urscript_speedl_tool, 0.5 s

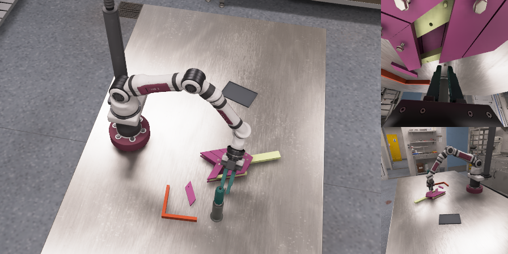R 149 1498 820, -22 79 -57, 93 0 -36, 15. Camera 1514, 1 80 60, 100 -1 0

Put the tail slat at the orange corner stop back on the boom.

speedl(in_tool([0.000, 0.001, -0.003, 0.00, 0.00, 0.00]), a=5)
rq_move(217)
